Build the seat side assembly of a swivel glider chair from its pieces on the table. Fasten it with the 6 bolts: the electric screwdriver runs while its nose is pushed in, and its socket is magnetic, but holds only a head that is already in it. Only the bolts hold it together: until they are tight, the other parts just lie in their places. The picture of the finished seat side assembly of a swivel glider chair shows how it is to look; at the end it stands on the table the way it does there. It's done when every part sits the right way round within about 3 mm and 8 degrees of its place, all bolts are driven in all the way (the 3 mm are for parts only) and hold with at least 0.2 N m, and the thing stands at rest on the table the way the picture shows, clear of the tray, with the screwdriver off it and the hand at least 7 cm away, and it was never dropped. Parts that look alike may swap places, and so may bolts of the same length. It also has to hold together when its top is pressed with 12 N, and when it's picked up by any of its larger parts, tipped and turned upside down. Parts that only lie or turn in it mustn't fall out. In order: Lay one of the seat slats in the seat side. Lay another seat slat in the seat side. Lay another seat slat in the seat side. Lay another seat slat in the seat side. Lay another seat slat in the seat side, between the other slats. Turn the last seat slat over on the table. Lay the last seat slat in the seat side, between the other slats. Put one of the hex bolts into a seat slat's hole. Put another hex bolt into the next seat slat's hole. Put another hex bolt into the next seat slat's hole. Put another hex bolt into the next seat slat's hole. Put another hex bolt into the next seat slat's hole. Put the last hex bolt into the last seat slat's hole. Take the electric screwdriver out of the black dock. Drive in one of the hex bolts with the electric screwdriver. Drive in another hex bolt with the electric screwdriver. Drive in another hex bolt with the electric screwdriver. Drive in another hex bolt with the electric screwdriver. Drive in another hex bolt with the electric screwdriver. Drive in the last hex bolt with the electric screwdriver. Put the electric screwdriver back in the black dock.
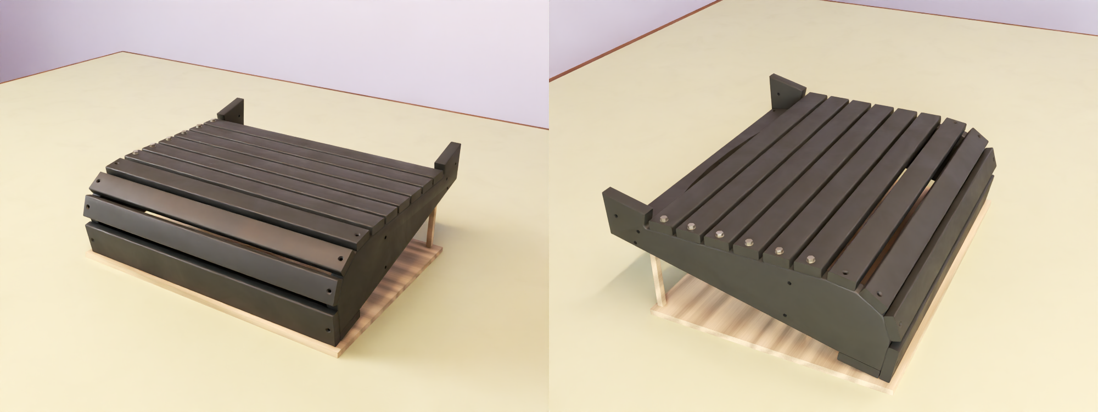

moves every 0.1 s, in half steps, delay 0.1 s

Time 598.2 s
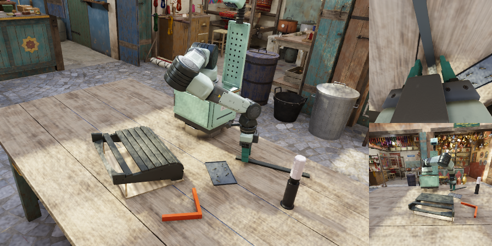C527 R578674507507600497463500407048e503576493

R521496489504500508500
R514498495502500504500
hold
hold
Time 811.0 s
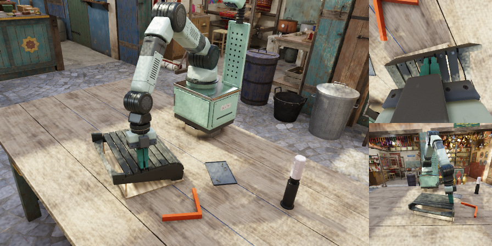C527 R471651455507598483408500460006e489533515

R500504500
hold
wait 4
Re471504516
hold
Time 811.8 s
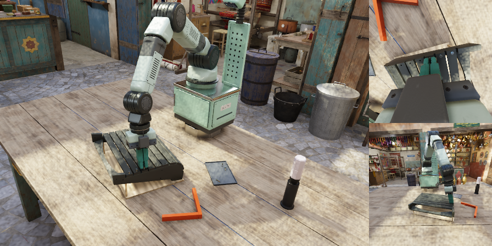C527 R471651455507598483408500460006e488533515

hold
hold
hold
R502502502
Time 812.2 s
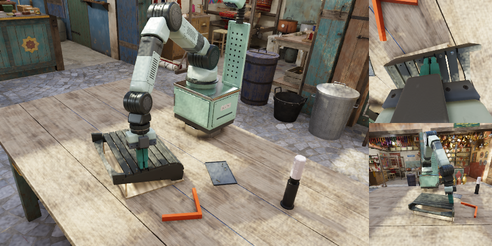C527 R471651455507598483408499460006e485533516

hold
hold
hold
R502504502
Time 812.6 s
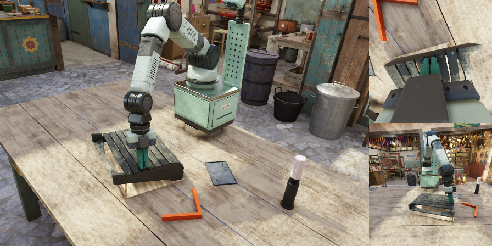C527 R471651455507598482408500460006e485533517

hold
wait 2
R500502500
hold
hold
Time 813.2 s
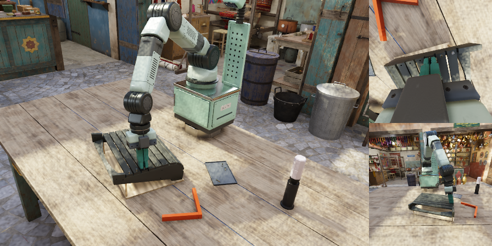C527 R471651455507598482408500460006e485533517

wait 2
R498502500
hold
R498504498
R496502498
R498502500
hold
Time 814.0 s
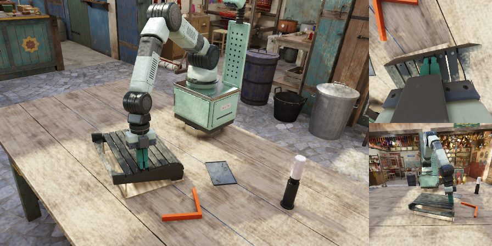C527 R471651455508598483408500460006e484534517

R500502500
R500502500500500500500
hold
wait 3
Re480504509
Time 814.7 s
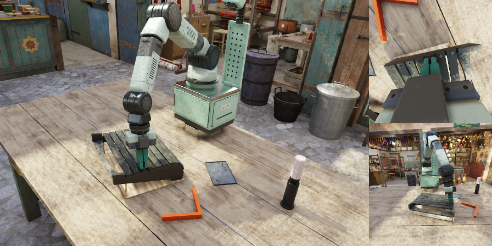C527 R471651455508598482408500460006e484533517

hold
hold
hold
hold
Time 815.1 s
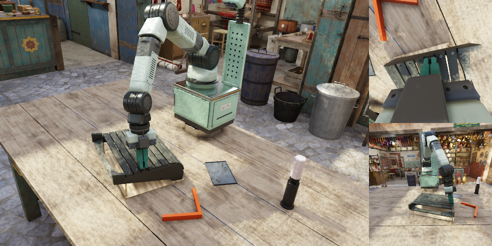C527 R471651455508598482408500460006e482534518

R500502500500502500500
R502504500500514500500
R504504502500530500500
R504502502500538500500
R504502502500538500500
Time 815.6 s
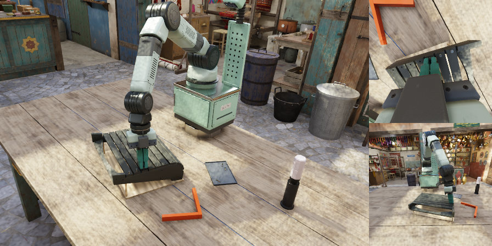C527 R471651455506598481405500470006e484533517

R504502500502538500500
R504504500502538500500
R504504500500538500500
R504502500500540500500
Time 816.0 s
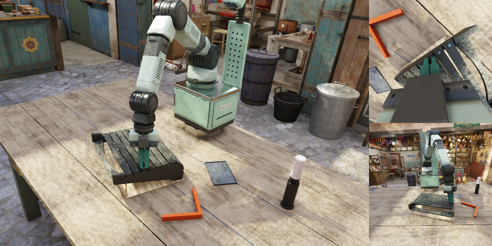C527 R472651455500598481400500499006e491531515

R504502500500540500500
R504502500500538500500
R504502500500538498500
R504502498500540498500
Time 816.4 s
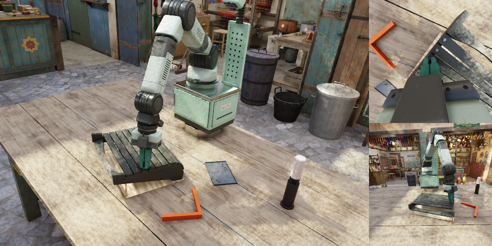C527 R472651455494598481404499528006e498530512

R504504498500538500500
R504502498500538500500
R504502498500538500500
R504502498500540500500
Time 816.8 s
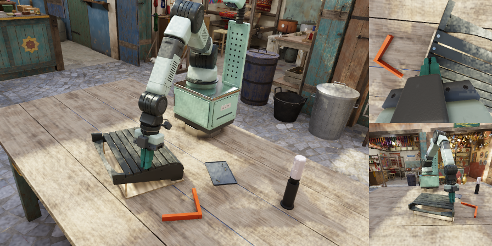C527 R473651454489598484416500554006e505531509

R502502498500538500500
R502502498500538500500
R502502498500538500500
R502504496500540500500
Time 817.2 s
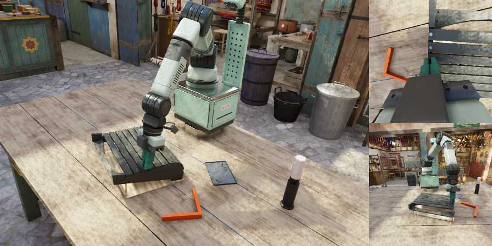C527 R474651454485598487435500576006e513532506

R502504496500538500500
R502502496500536500500
R500502498500524500500
hold
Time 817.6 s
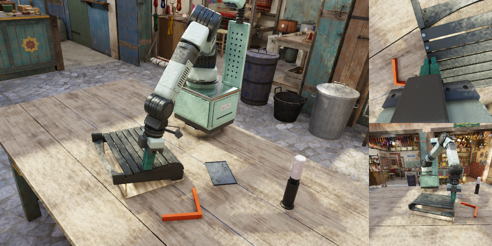C527 R474651453482598492459500591006e520535503

hold
hold
Re482496505
hold
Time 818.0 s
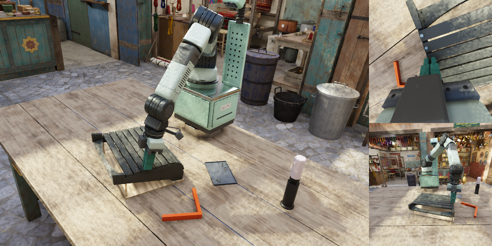C527 R474651453482598493463500593006e521536502

hold
hold
hold
R500498500
hold
R500496500
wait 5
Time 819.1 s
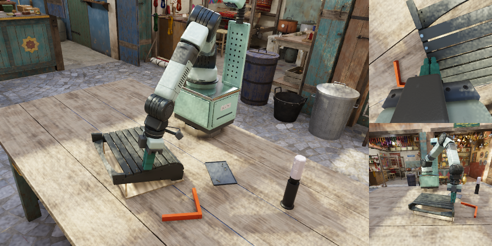C527 R474651453482598493463500593006e518535503

hold
R500496500500500500514
R500498500500500500506
hold
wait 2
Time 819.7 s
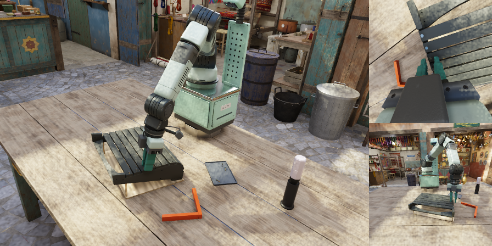C527 R474651453482598493463500593018e518535503

hold
hold
hold
hold
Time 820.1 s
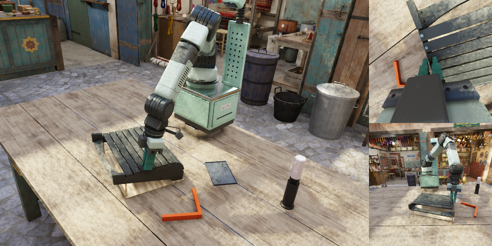C527 R474651453482598493463500593012e518535503

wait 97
R500498500500500500516
R504488502500498500500
R510474505500494500500
R525468513500486498500
R543472522502478496500
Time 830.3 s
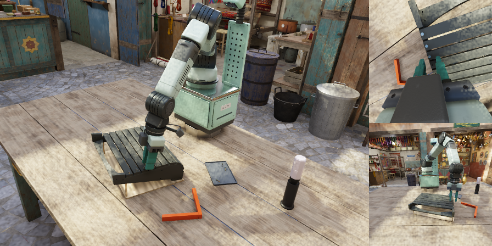C527 R475648454482598493461500592028e519532504

R562476533504470496500
R574476540504464496500
R583476546504460496500
R585480548504460496500
